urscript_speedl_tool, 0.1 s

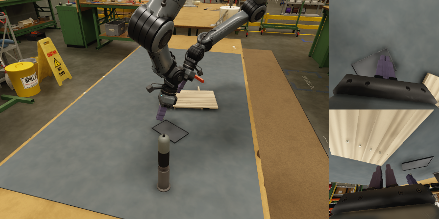R 67 529 1017, -45 84 -29, 59 3 -81, 14. L -18 563 812, -29 95 -11, -17 6 98, 2. Base. Camera 626, 0 54 84, 100 -1 0

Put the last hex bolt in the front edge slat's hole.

speedl(in_tool([-0.057, 0.035, -0.083, -0.08, -0.23, -0.45]), a=5) # right
rq_move(217) # right
speedl(in_tool([-0.062, 0.109, -0.043, -0.47, -0.70, -0.52]), a=5) # left
rq_move(255) # left
set_base([0.000, 0.000, 0.00])
